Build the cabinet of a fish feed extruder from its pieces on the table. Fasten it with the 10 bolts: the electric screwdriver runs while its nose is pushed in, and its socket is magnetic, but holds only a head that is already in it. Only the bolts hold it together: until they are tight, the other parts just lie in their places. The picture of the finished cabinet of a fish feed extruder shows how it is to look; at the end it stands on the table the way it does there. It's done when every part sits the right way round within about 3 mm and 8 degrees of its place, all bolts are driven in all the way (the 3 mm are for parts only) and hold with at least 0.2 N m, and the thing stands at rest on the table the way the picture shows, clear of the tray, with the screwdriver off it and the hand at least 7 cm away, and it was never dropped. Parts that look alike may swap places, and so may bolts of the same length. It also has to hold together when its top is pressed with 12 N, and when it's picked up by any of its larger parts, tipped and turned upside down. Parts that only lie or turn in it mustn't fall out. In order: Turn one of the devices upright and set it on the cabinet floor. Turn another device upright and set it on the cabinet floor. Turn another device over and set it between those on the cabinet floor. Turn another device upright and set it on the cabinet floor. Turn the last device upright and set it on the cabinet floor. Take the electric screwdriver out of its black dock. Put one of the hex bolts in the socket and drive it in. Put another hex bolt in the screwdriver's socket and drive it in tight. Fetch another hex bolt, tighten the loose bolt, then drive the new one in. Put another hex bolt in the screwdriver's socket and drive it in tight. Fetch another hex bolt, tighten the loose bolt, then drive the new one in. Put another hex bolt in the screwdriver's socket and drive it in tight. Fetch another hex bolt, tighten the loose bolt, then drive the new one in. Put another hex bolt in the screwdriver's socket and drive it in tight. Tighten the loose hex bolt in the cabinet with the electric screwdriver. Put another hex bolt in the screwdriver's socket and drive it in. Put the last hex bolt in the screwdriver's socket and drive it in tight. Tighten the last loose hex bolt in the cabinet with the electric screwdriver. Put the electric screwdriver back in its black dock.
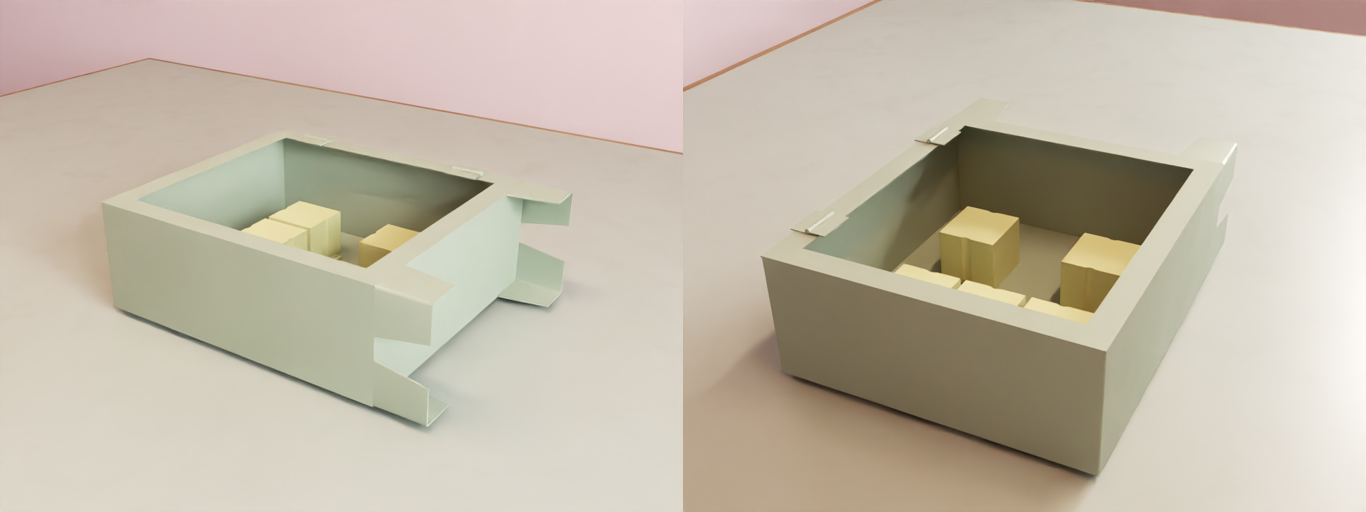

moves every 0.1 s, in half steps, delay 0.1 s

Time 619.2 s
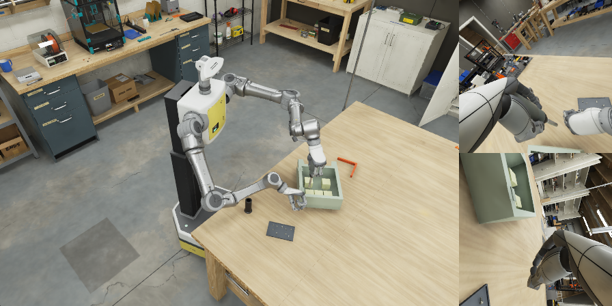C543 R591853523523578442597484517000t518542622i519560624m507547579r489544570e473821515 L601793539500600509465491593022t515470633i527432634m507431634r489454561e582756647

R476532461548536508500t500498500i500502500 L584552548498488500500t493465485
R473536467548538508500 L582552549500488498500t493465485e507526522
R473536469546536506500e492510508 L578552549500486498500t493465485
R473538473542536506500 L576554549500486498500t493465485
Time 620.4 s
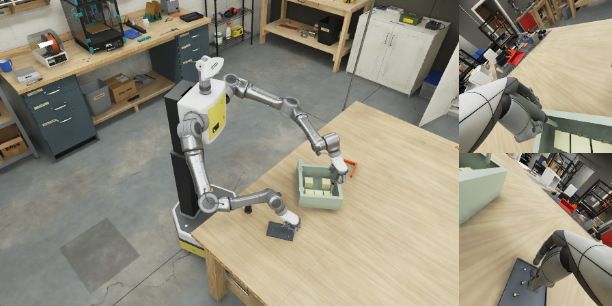C543 R579876510498600501591502459001t518538622i519563624m507547580r489544571e467826518 L639831559498600508447492585022t515470633i527432634m507432634r489454561e583775654

L496520502t493465485
Lt494465485
Lt494465485
Lt494465485
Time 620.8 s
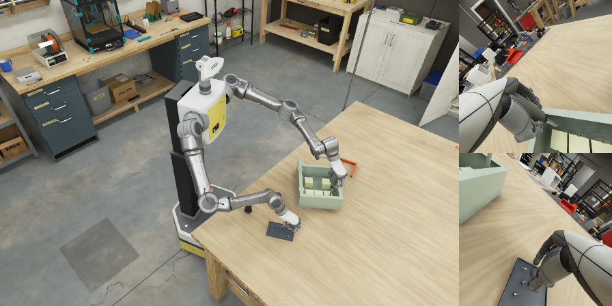C543 R579876510498600501591502459001t518538622i519563624m507547580r489544571e467826518 L639837559498600508447492585022t515470633i527432634m507432634r489454561e581778653

Lt494465485
Lt494465485i496517494
Lt494465485
Lt494465485
Lt494465485
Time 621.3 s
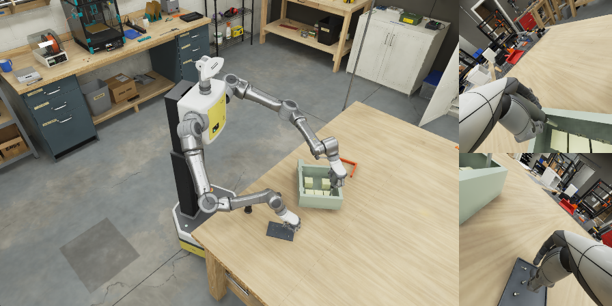C543 R579876510498600501591502459001t518538622i519563624m507547580r489544571e467826518 L639837559498600508447492585022t515470633i526432634m507432634r489454561e582778653

Lt494465485
Lt494465485
Lt493465485
Lt493465485
Lt493465485
Lt493465485
Lt493465485
Lt493465485
Lt493465485
Lt493465485
Lt493465485
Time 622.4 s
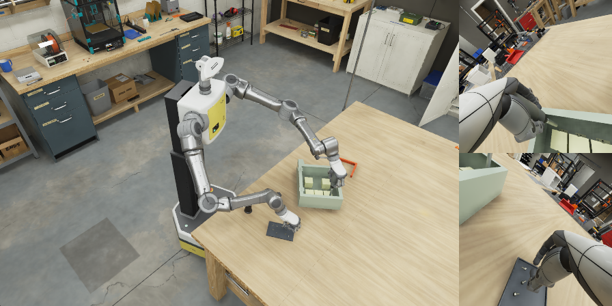C543 R579876510498600501591502459001t518538622i519563624m507547580r489544571e467826518 L639837559498600508447492585022t515470633i525431634m507432634r489454561e582778653

Lt493465485
Lt493465485
Lt493465485
Lt493465485
Lt493465485
Lt493465485
Lt493465485
Lt493465485
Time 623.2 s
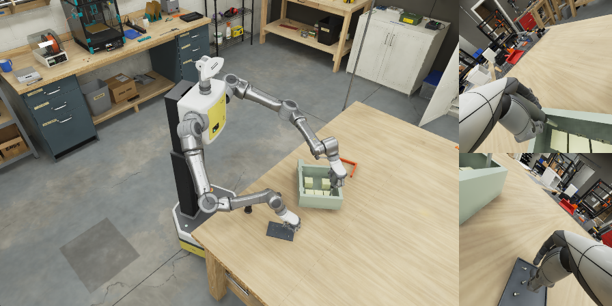C543 R579876510498600501591502459001t518538622i519563624m507547580r489544571e467826518 L639837559498600508447492585022t515470633i525431634m507432634r489454561e582778653

Lt493465485
Lt493465485
Lt493465485
Lt493465485
Lt493465485
Lt493465485
Lt493465485
Lt493465485
Lt493465485
Lt493465485
Lt493465485
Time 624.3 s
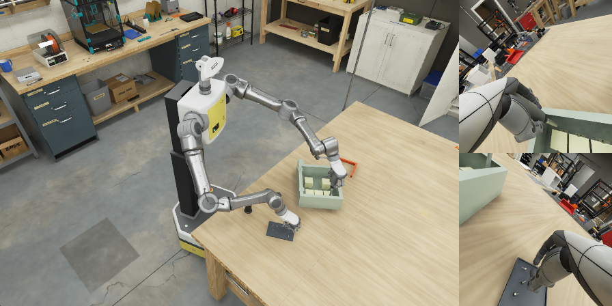C543 R579876510498600501591502459001t518538622i519563624m507547580r489544571e467826518 L639837559498600508447492585022t515470633i525431634m507432634r489454561e582778653

Lt493465485
Lt493465485
Lt493465485
Lt493465485
Lt493465485
Lt493465485
Lt493465485
Lt493465485
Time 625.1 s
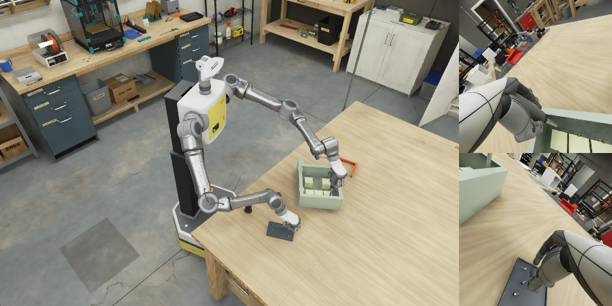C543 R579876510498600501591502459001t518538622i519563624m507547580r489544571e467826518 L639837559498600508447492585022t515470633i525431634m507432634r489454561e582778653

Lt493465485
Lt493465485
Lt493465485
Lt493465485
Lt493465485
Lt493465485
Lt493465485
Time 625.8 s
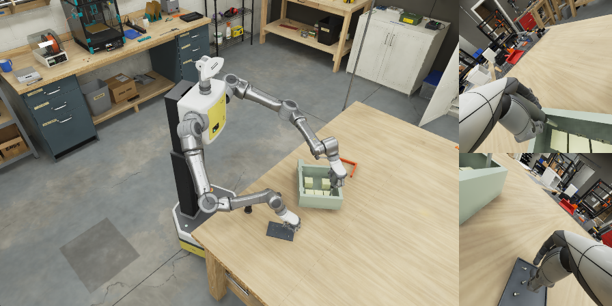C543 R579876510498600501591502459001t518538622i519563624m507547580r489544571e467826518 L639837559498600508447492585022t515470633i525431634m507432634r489454561e582778653

Lt493465485
Lt493465485
Lt493465485
Lt493465485
Lt493465485
L498496504t493465485
L498500504t493465485
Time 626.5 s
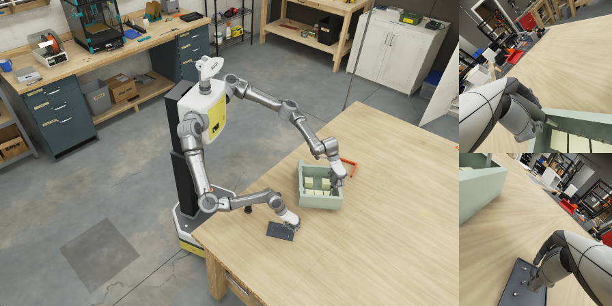C543 R579876510498600501591502459001t518538622i519563624m507547580r489544571e467826518 L639837559498600508447492585022t515470633i525431634m507432634r489454561e582778653

L496506504t493465485
L496518506t493465485
L496526506t493465485
L496532506t493465485
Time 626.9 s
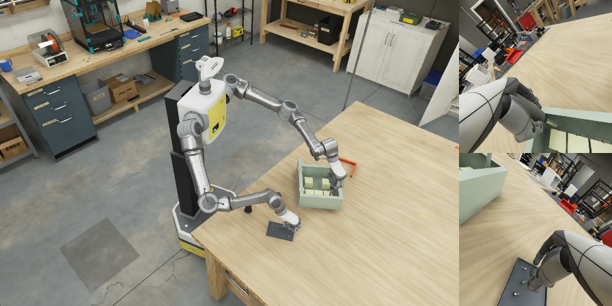C543 R579876510498600501591502459001t518538622i519563624m507547580r489544571e467826518 L639841559498600508447492585022t515470633i525431634m507432634r489454561e581779653

L498530506t493465485
L496524506t493465485
L496514504t493465485
L496504504t493465485
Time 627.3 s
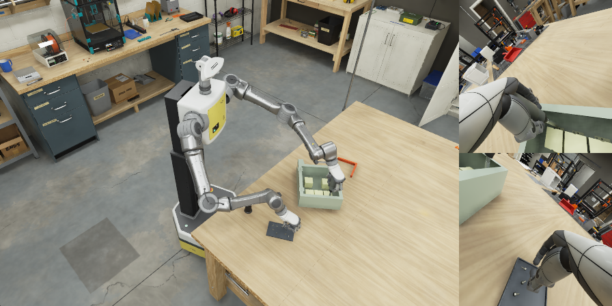C543 R579876510498600501591502459001t518538622i519563624m507547580r489544571e467826518 L639847559498600508447492585022t515470633i525431634m507432634r489454561e580783652

Lt493465485
Lt493465485
L498496506t493465485
Lt493465485
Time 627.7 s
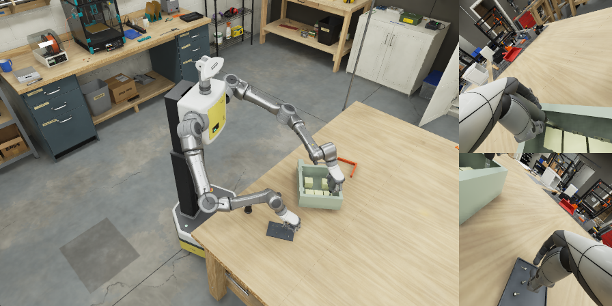C543 R579876510498600501591502459001t518538622i519563624m507547580r489544571e467826518 L639848559498600508447492585022t515470633i525431634m507432634r489454561e579784652

Lt493465485
Lt493465485
Lt493465485
Lt493465485
Lt493465485
Lt493465485
Lt493465485
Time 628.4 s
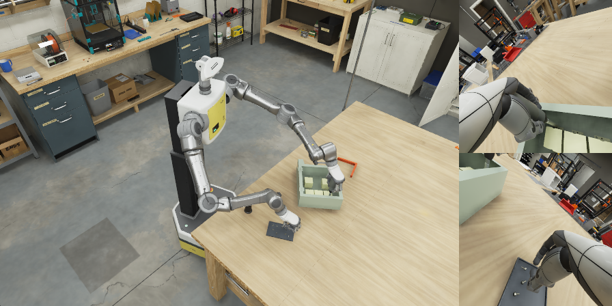C543 R579876510498600501591502459001t518538622i519563624m507547580r489544571e467826518 L639848560498600508447492585022t515470633i525431634m507432634r489454561e579784652

Lt493465485
Lt493465485
Lt493465485
Lt493465485
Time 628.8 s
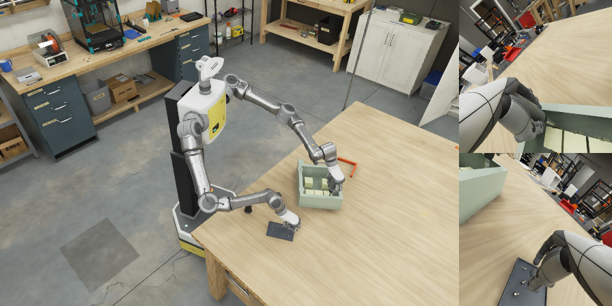C543 R579876510498600501591502459001t518538622i519563624m507547580r489544571e467826518 L639848560498600508447492585022t515470633i525431634m507432634r489454561e579784652

Lt493465485
Lt493465485
Lt493465485
Lt493465485
Lt493465485
Lt493465485
Lt493465485
Lt493465485
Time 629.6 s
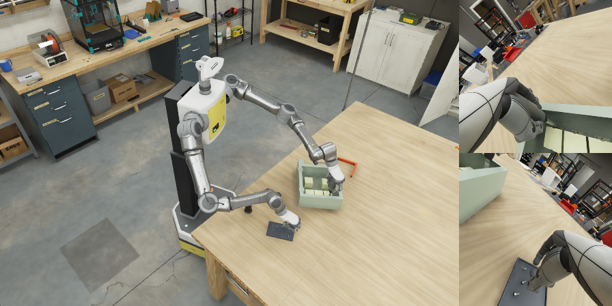C543 R579876510498600501591502459001t518538622i519563624m507547580r489544571e467826518 L639848560498600508447492585022t515470633i525431634m507432634r489454561e579784652

Lt493465485
Lt493465485
Lt493465485
Lt493465485
Lt493465485
Lt493465485
Lt493465485
Lt493465485
Lt493465485
Lt493465485
Lt493465485
Lt493465485
Lt493465485
Lt493465485
Lt493465485
Lt493465485
Lt493465485
Lt493465485
Lt493465485
Lt493465485
Lt493465485
Lt493465485
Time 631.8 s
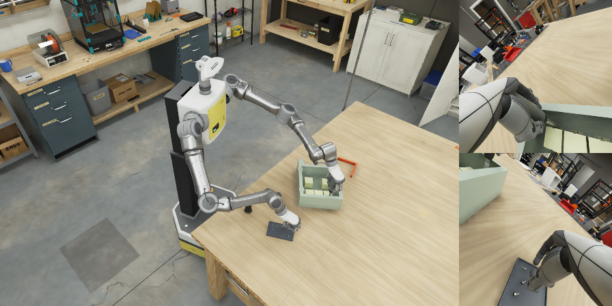C543 R579876510498600501591502459001t518538622i519563624m507547580r489544571e467826518 L639848560498600508447492585022t515470633i525431634m507432634r489454561e579784652

Lt493465485
Lt493465485
Lt493465485
Lt493465485
Lt493465485
Lt493465485
Lt493465485
Lt493465485
Lt493465485
Lt493465485
Lt493465485
Lt493465485
Lt493465485
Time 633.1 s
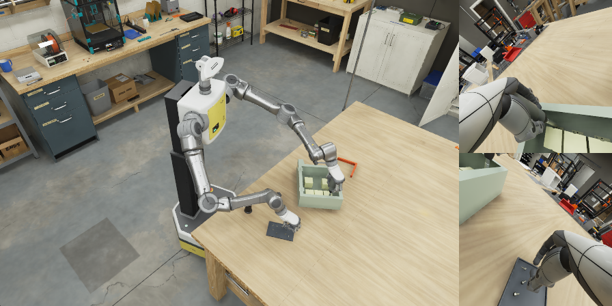C543 R579876510498600501591502459001t518538622i519563624m507547580r489544571e467826518 L639848560498600508447492585022t515470633i525431634m507432634r489454561e579784652

Lt493465485
Lt493465485
Lt493465485
Lt493464485
Lt493464485
Lt493465485
Lt492465485
Lt493465485
Lt493464485
Lt493464485
Lt492465485
Lt492465485
Lt492464485
Lt492464485
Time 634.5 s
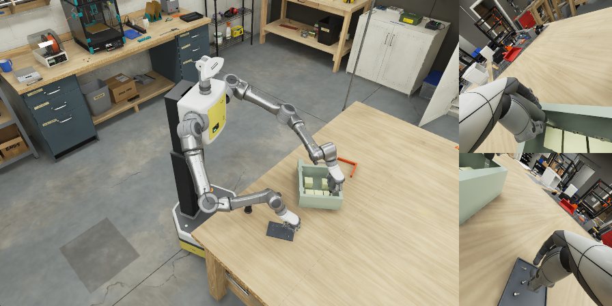C543 R579876510498600501591502459001t518538622i519563624m507547580r489544571e467826518 L639848560498600508447492585022t515470633i525431634m507432634r489454561e579784652

Lt492464485
Lt492465485
Lt492465485
Lt492464485
Lt492464485
Lt492464485
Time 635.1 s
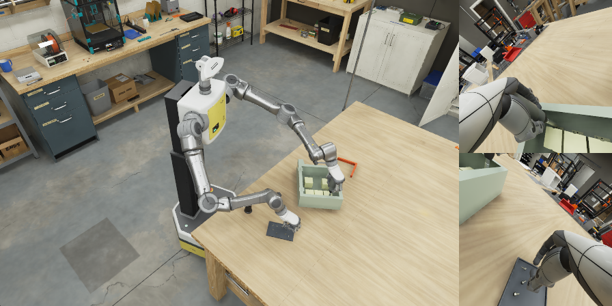C543 R579876510498600501591502459001t518538622i519563624m507547580r489544571e467826518 L639848560498600508447492585022t515470633i525431634m507432634r489454561e579784652

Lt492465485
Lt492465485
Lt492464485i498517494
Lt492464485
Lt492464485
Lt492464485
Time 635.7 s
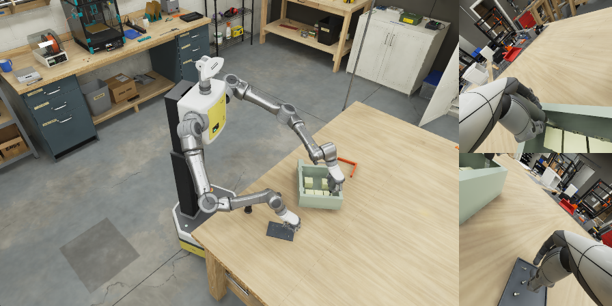C543 R579876510498600501591502459001t518538622i519563624m507547580r489544571e467826518 L639848560498600508447492585022t515470633i527432634m507432634r489454561e579784652

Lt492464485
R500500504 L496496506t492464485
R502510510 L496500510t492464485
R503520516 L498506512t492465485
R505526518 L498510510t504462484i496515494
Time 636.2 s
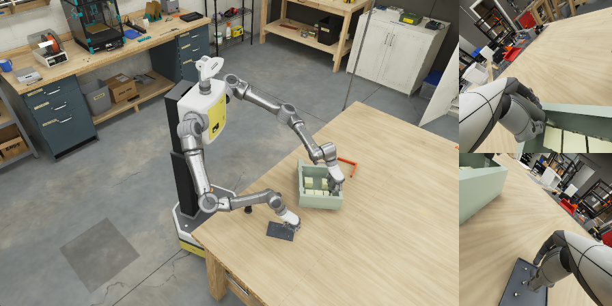C543 R580877511498600501591502459001t518538622i519563624m507547580r489544571e467827519 L639848560498600508447492585022t515470633i527432634m507432634r489454561e579784653

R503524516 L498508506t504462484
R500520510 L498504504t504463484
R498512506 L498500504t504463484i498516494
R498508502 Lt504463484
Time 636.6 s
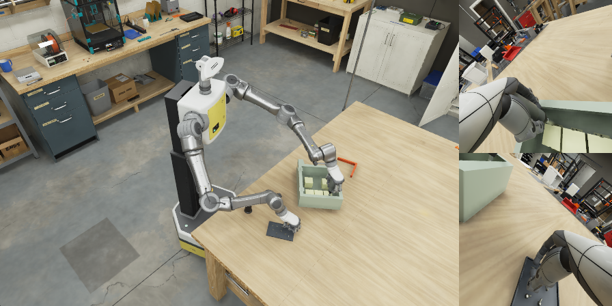C543 R581882514498600501591502459001t518538622i519563624m507547580r489544571e468829522 L639851561498600508447492585022t515469633i525431634m507431634r489454561e579785653

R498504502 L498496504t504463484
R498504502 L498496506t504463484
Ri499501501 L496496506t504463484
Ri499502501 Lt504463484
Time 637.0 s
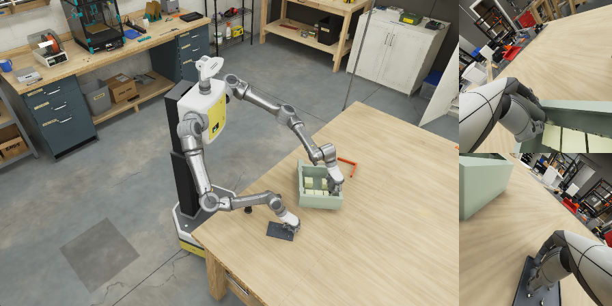C543 R581883514498600501591502459001t518538622i519562623m507547580r489544571e468830522 L639851561498600508447492585022t515469633i526431634m507431634r489454561e579785652

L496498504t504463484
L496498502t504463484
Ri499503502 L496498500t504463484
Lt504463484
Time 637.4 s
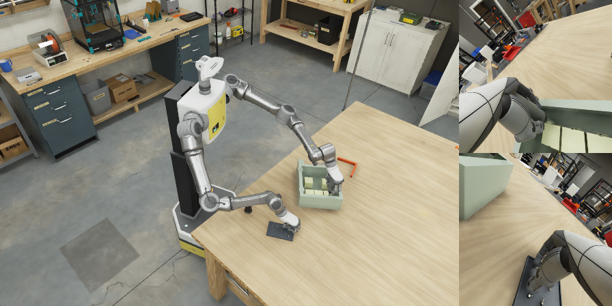C543 R581883514498600501591502459000t518538622i519562623m507547580r489544571e468830522 L639851561498600508447493585022t515469633i526431634m507431634r489454561e579786653

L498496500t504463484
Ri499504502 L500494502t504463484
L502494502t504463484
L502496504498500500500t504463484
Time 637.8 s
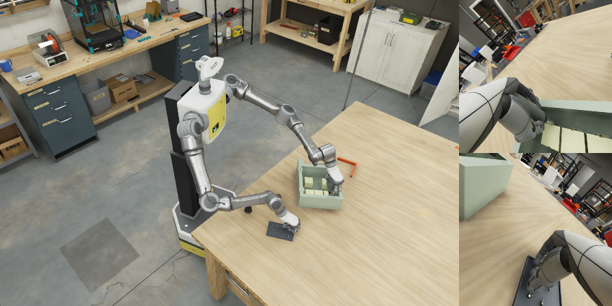C543 R581883514499600501591502459001t518538622i519562623m507547580r489544571e468830522 L639851561498600508447492585022t515469633i526431634m507431634r489454561e579786652

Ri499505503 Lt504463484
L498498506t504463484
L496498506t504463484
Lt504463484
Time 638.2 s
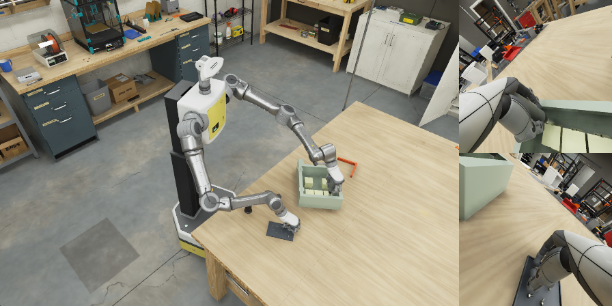C543 R581883514499600501591502459001t518538622i519562623m507547580r489544571e468830522 L639851561498600507447493585022t515469633i526431634m507431634r489454561e579786652

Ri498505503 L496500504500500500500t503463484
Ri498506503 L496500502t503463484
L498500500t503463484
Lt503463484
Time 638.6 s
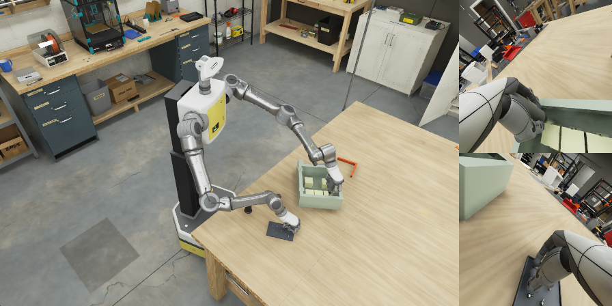C543 R581883514499600501591502459001t518538622i519562623m507547580r489544571e468830522 L639852561498600507447493585022t515469633i526431634m507431634r489454561e579786653

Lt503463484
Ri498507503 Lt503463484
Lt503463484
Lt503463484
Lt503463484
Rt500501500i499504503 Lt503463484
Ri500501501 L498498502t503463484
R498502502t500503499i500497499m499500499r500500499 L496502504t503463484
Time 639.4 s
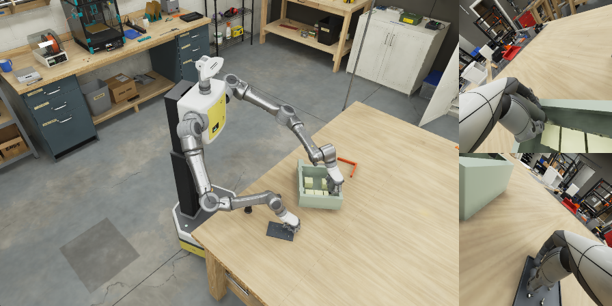C543 R581883514499600501591502459000t518538622i519562623m507547580r489544571e468830522 L639852561498600508447492585022t515469633i526431634m507431634r489454561e578786652

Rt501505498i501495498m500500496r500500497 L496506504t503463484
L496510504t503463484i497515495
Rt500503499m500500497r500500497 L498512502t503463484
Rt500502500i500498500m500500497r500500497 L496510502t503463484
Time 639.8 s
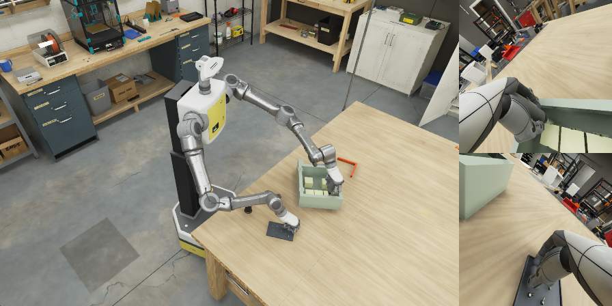C543 R580884514498600501591502459000t519543621i520558622m507547576r489544568e468830522 L639853561498600508447492585022t515469633i526431634m507432634r489454561e578787652

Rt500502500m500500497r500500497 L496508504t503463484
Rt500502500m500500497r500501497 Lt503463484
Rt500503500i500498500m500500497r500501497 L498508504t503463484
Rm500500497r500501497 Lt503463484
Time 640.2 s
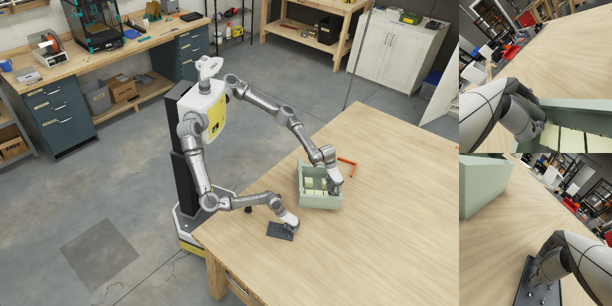C543 R580884514498600501591502459000t519544621i520557622m507547573r489544564e468830522 L639853561498600508447492585022t515469633i526431634m507432634r489454561e578787651

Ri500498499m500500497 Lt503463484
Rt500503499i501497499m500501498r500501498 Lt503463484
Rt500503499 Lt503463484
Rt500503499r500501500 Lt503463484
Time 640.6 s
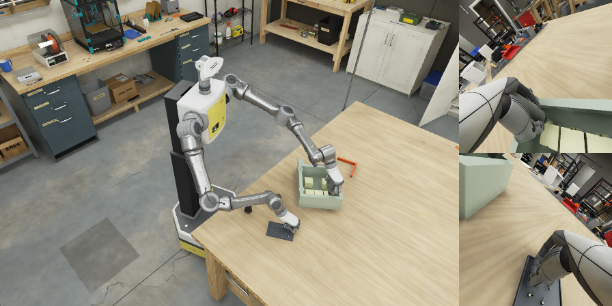C543 R580884514498600501591502459000t519544621i520557622m507548569r489545562e468830522 L639853561498600508447492585022t515470633i526431634m507432634r489454561e578787651

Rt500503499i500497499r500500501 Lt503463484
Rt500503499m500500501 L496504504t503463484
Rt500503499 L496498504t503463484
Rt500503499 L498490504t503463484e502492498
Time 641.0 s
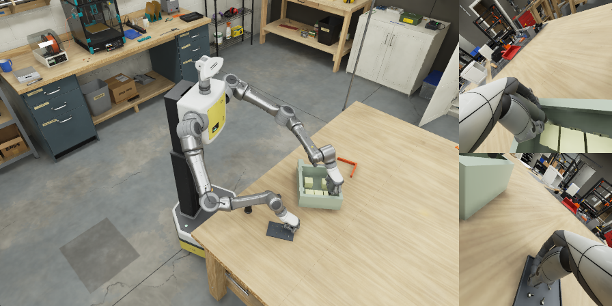C543 R580884514498600501591502459000t519544622i520556622m507548570r489546562e468830522 L639853561498600508447492585022t515469633i526431634m507432634r489454561e578787651

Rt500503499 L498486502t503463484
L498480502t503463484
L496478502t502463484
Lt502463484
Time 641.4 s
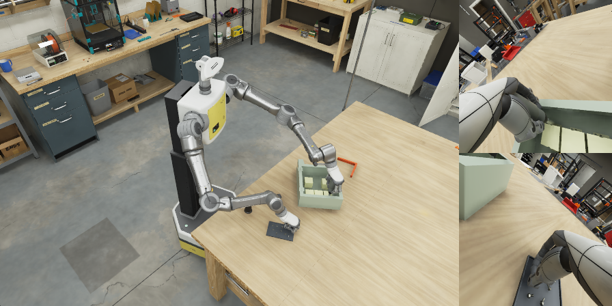C543 R581884514498600501591502459000t519544622i520556622m507548570r489546562e468830522 L639851561498600508447492585022t515469633i526431634m507431634r489454561e579785652

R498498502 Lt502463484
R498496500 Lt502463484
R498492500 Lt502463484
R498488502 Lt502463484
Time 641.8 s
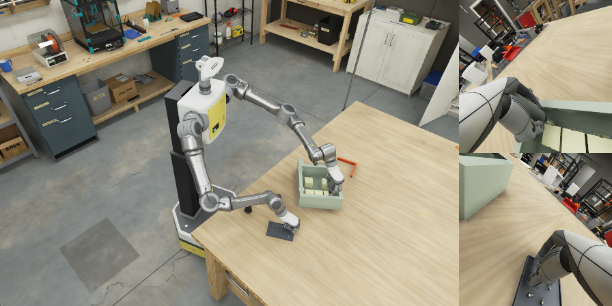C543 R580883514498600501591502459000t519544622i520556622m507548570r489546562e468830522 L639851561498600508447492585022t515469633i526431634m507431634r489454561e579785653

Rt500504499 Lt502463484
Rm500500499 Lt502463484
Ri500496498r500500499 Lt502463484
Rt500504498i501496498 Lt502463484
